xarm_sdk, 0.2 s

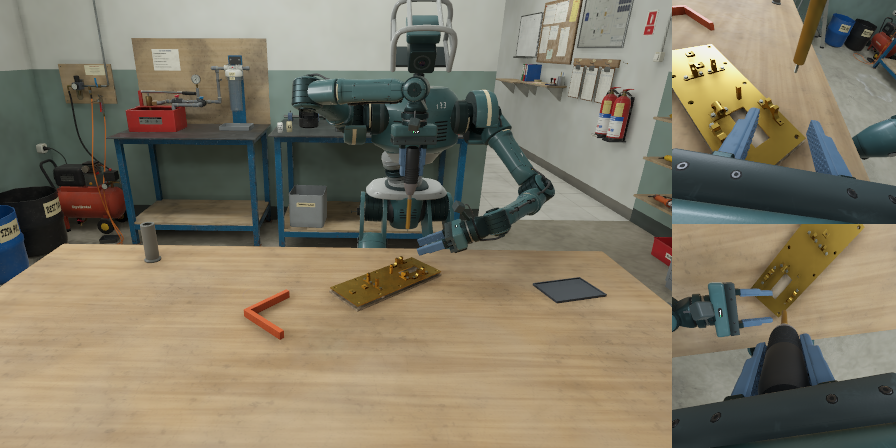R 436 -76 1047, 2 0 -100, 5 -100 0, 37. L 444 -34 833, -19 -89 -43, -98 21 0, 56. Base. Camera 1585 -283 1347, -93 1 -37, 0 100 0
right.set_servo_cartesian([435.5, -76.4, 1047.3, -179.9, -1.1, 3.0])
right.set_gripper_position(284)
left.set_servo_cartesian([444.2, -33.6, 832.8, -179.5, -64.8, -102.4])
left.set_gripper_position(430)
base.move(0.0, 0.0, 0.0)

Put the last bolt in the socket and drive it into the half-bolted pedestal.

right.set_servo_cartesian([434.5, -77.4, 1029.3, -180.1, -0.9, 3.0])
right.set_gripper_position(210)
left.set_servo_cartesian([442.7, -34.2, 831.2, -179.5, -63.9, -102.4])
